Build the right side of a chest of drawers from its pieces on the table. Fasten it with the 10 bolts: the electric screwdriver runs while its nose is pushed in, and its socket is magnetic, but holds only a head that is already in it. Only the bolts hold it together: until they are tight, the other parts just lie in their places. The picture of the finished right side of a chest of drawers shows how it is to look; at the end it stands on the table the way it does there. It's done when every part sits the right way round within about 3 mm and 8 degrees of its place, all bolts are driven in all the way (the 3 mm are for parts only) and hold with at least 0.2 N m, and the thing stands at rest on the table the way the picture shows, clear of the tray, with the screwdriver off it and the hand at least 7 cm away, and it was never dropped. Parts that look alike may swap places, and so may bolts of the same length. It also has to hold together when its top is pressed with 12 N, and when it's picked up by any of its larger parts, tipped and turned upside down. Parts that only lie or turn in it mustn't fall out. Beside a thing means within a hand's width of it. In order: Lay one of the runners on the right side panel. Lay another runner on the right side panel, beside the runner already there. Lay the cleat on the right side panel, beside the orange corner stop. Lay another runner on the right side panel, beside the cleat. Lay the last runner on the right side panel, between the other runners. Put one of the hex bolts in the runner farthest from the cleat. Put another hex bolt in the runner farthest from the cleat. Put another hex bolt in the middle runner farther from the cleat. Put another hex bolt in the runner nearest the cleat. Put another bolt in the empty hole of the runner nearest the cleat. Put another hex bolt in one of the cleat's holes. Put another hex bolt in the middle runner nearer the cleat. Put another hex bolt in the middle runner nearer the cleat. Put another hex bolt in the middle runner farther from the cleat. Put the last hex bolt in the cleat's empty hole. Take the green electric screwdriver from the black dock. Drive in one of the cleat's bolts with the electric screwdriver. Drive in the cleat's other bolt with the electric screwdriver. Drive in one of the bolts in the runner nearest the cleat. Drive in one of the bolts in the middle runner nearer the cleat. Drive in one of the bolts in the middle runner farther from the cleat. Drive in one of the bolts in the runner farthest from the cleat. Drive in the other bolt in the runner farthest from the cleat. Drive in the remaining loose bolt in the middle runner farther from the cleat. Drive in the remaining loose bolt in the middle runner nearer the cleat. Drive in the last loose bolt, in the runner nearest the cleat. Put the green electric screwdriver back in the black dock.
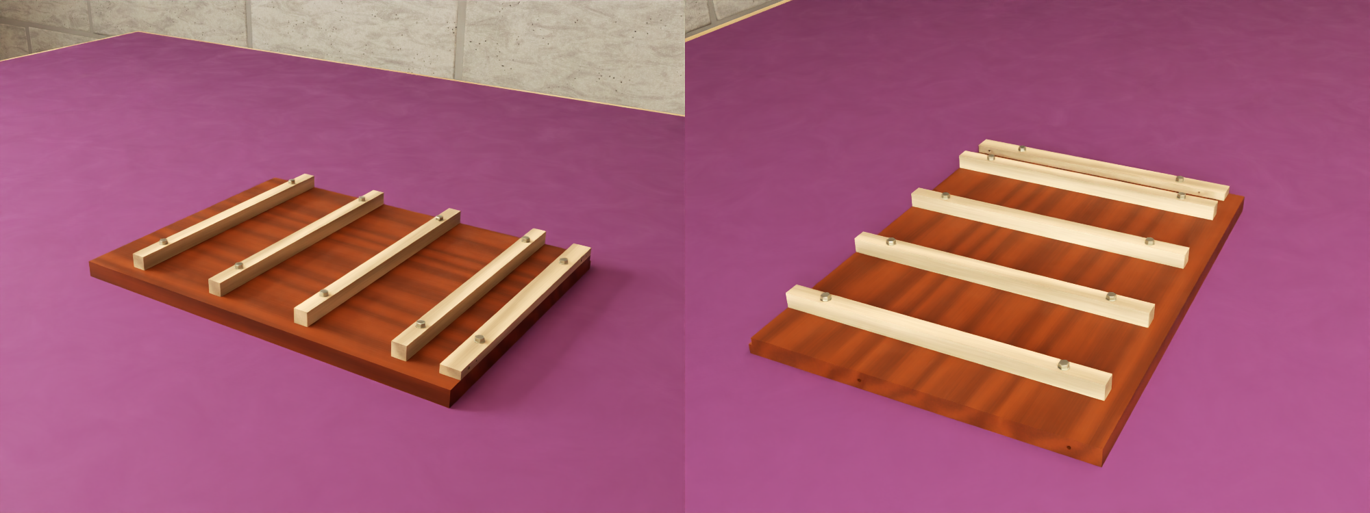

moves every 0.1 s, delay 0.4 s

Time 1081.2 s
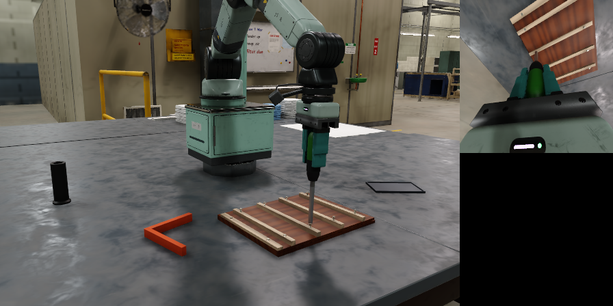C513 R545550444500600500470500595029e511449505

R500504500
R500504500
hold
R500504500
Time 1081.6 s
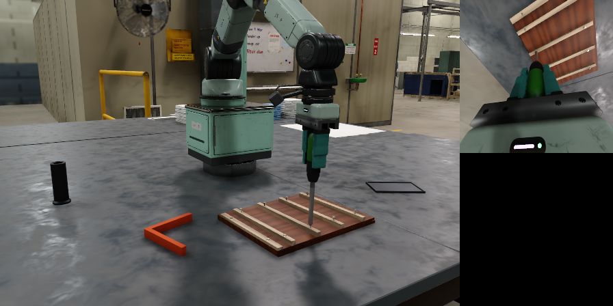C513 R545551444500600501470500595029e511450504

R500504500
R500504500
hold
hold
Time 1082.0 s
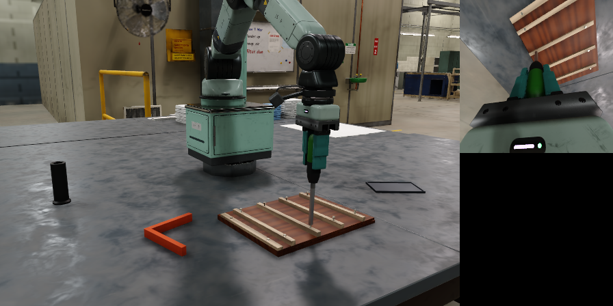C513 R545551444500600500470500595029e511450504

R500504501
hold
hold
hold
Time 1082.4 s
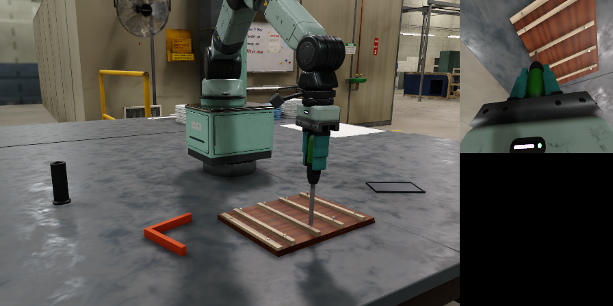C513 R545552444500600501470499595029e511450504

hold
R500504500
hold
hold
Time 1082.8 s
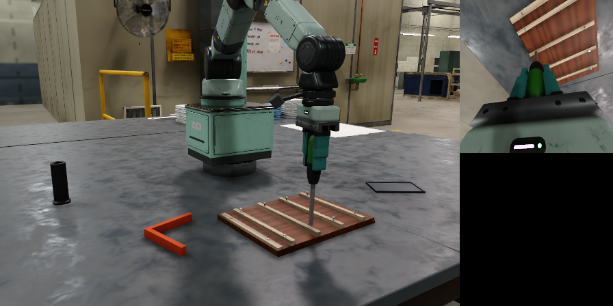C513 R545552444500600500470500595029e511450504

hold
hold
hold
hold
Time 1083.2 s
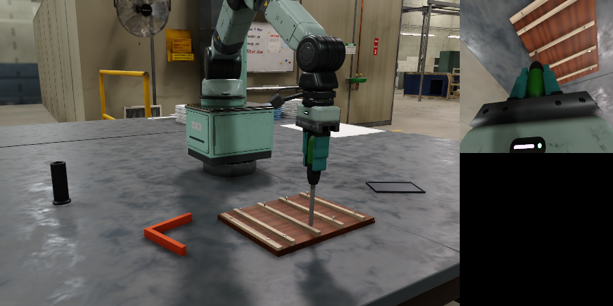C513 R545552444500600501470499595029e511450504

R500504501
hold
hold
hold
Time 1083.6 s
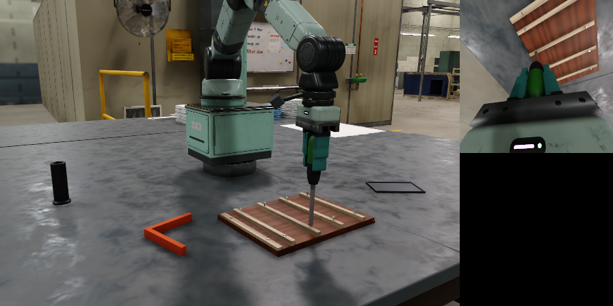C513 R545552444500600501470499595029e511450504

hold
R500504500
hold
hold
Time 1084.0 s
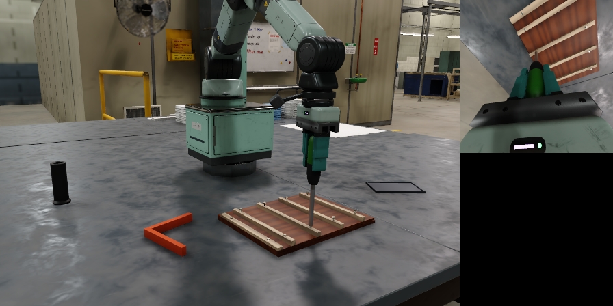C513 R545552444500600500470500595029e511450504

hold
hold
hold
hold
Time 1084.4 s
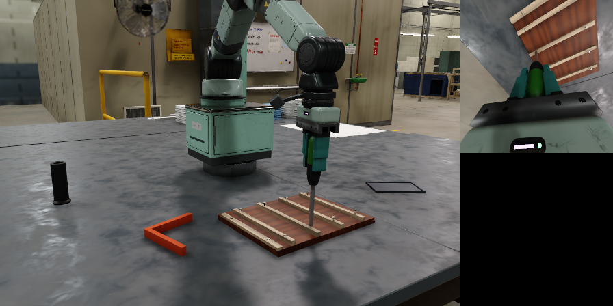C513 R545552444500600501470499595029e511451504

R500504501
hold
hold
hold
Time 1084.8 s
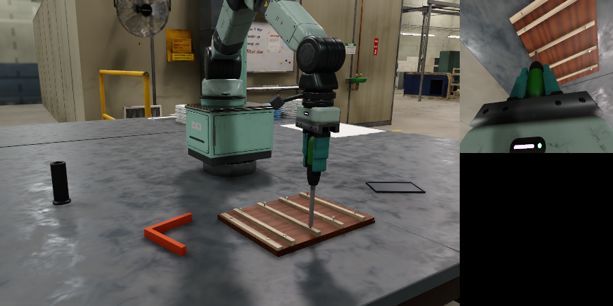C513 R545552444500600501470499595029e511451504

hold
R500504500
hold
hold
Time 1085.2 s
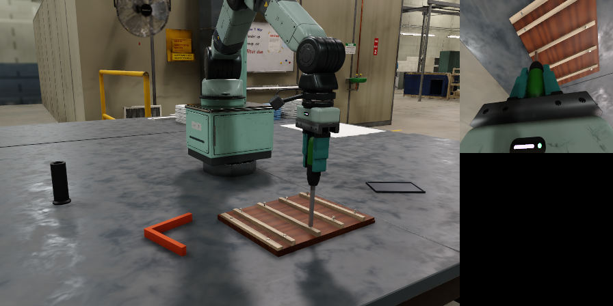C513 R545552444500600500470500595029e511451504

hold
hold
hold
hold
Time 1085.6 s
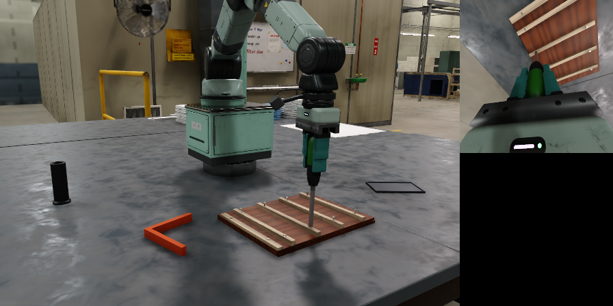C513 R545553444500600501470499595029e511451504

R500504501
hold
hold
hold
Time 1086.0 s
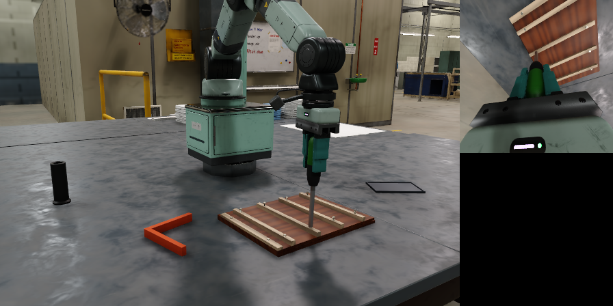C513 R545553444500600501470499595029e511451504

hold
R500504500
hold
hold
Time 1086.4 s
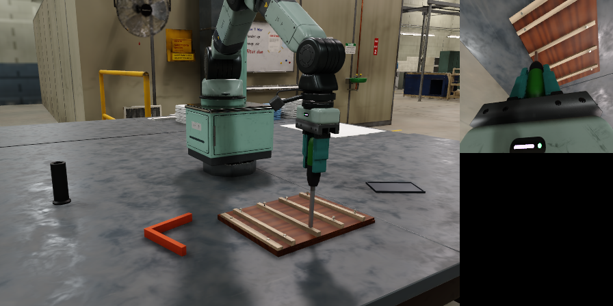C513 R545553444500600500470500595029e511451504

hold
hold
hold
hold
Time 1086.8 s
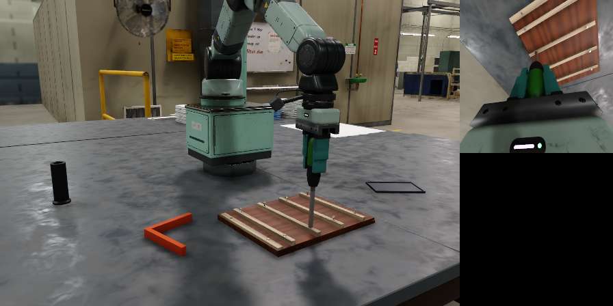C513 R545553444500600501470499595029e511451504

R500504501
hold
hold
hold
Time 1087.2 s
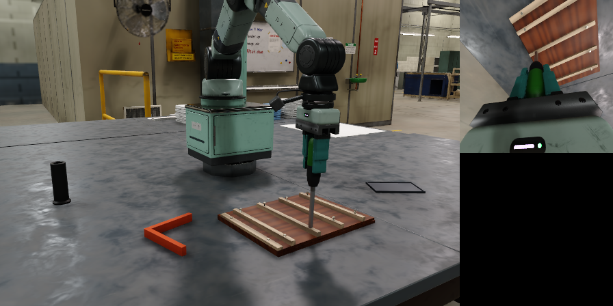C513 R545553444500600501470499595029e511451504

hold
hold
hold
hold
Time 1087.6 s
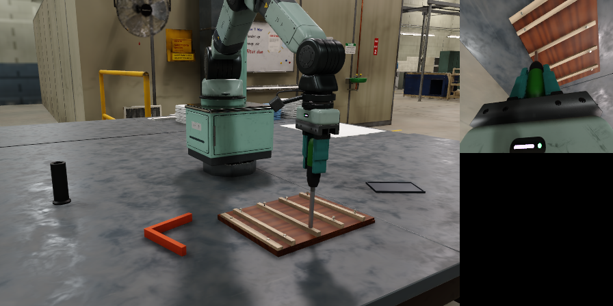C513 R545553444500600501469499595029e511451504

hold
hold
hold
hold
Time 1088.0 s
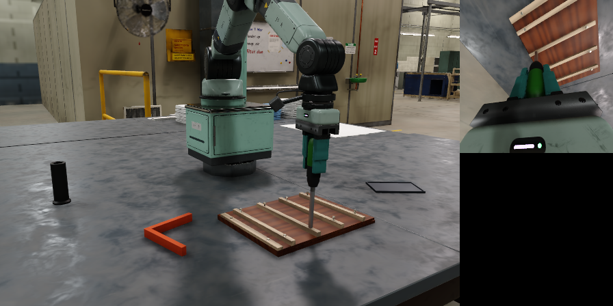C513 R545553444500600500470500595029e511451504

hold
R500502500
R500500500
R500498500
R500497500
R500497500500496500500
R500496500500491500500
R500496500500495500500
R500497500500505500500
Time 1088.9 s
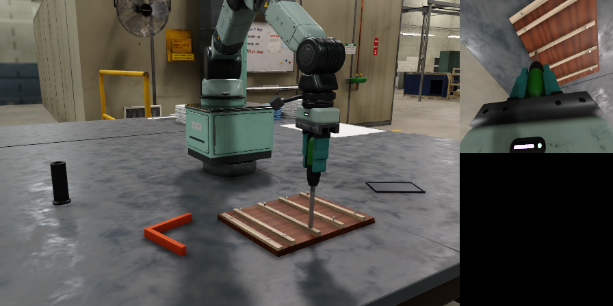C513 R545553444500600500470500595029e511451504

R500498500500508500500
R500497500
hold
hold
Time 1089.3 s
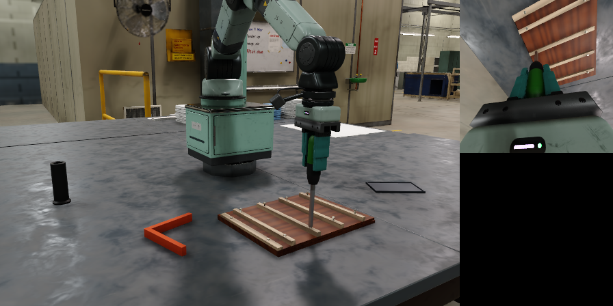C513 R545552444500600500464500593029e511450504

hold
hold
hold
hold
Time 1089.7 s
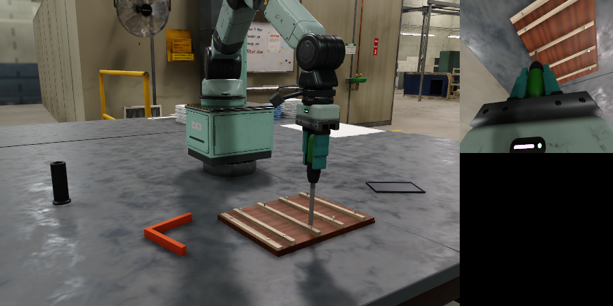C513 R545551444500600500470500595029e511450504

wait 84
R502496502
R506491504
R516488510
R526488518
R529493521
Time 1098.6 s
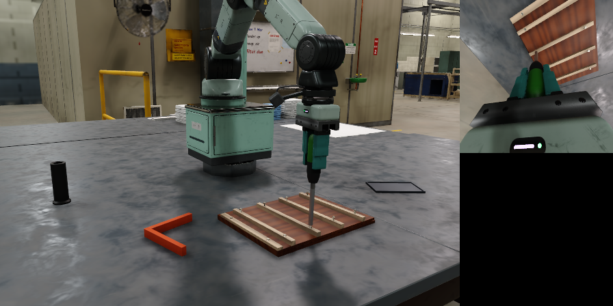C513 R545551444500600500470500595029e511449505

R526500519
R519505514
R512507509
R505505504
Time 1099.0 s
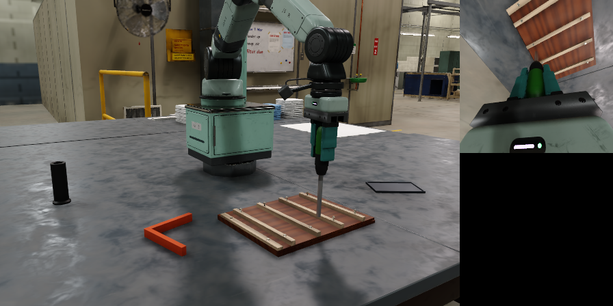C513 R553546449500600500470500595029e516446508

hold
hold
hold
hold
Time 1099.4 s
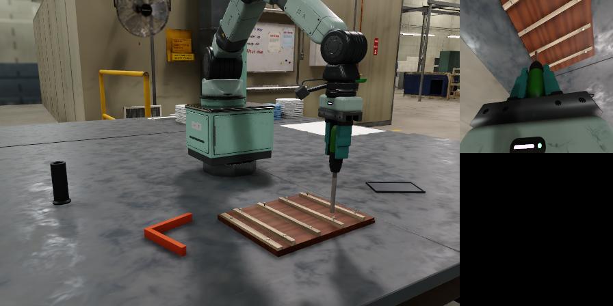C513 R560549455500600500470500595029e519446509

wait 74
R500500500
R501501500
R501502499
R500502499
R500502499
R500502500
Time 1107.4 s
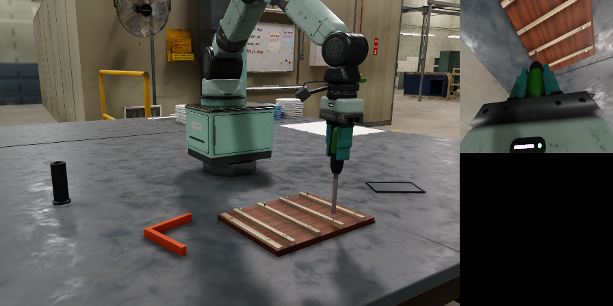C513 R561549455500600500470500595029e519446509

R500501500
R500502500
R500503500
R500504500
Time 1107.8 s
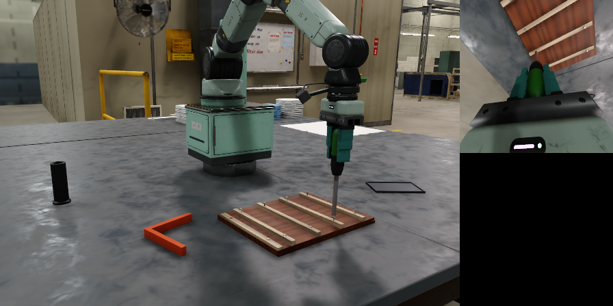C513 R561550454500600500470500595029e520447509

hold
R500504500
hold
R501505500
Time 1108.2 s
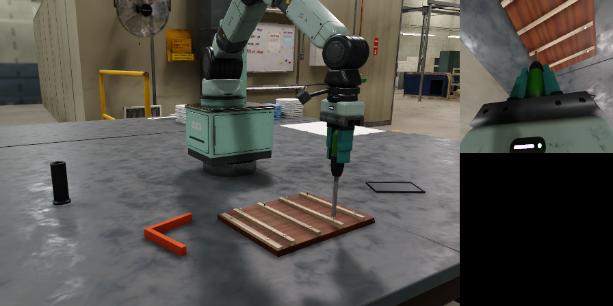C513 R561551454500600500470500595029e520447509

R501505501
hold
R500504501
hold
